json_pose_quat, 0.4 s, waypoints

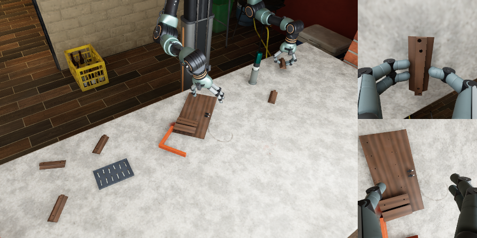R 507 -372 149, 0 35 -94, 85 50 18, 118, tips 0 -68 145, 12 67 147, -12 67 147. L 396 286 31, 0 -2 -100, -69 -72 1, 30, tips 0 27 130, 12 -20 131, -12 -20 131. Base. Camera 1258 -1000 964, -60 38 -70, 53 85 0
{"right": {"position": [0.507, -0.372, 0.149], "rotation": [0.085, -0.475, -0.862, -0.153], "gripper": 0.118, "thumb": [0.000, -0.068, 0.145], "index": [0.012, 0.067, 0.147], "middle": [-0.012, 0.067, 0.147]}, "left": {"position": [0.396, 0.286, 0.031], "rotation": [0.007, 0.928, -0.373, 0.002], "gripper": 0.030, "thumb": [0.000, 0.027, 0.130], "index": [0.012, -0.020, 0.131], "middle": [-0.012, -0.020, 0.131]}, "base": [0.000, 0.000, 0.000]}

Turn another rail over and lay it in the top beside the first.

{"right": {"position": [0.523, -0.276, 0.160], "rotation": [0.218, -0.524, -0.760, -0.315]}, "left": {"position": [0.430, 0.215, 0.076], "rotation": [0.160, 0.940, -0.296, 0.049], "gripper": 0.015, "thumb": [0.000, 0.018, 0.126], "index": [0.012, -0.012, 0.128], "middle": [-0.012, -0.012, 0.128]}, "base": [0.000, -0.001, 0.000]}
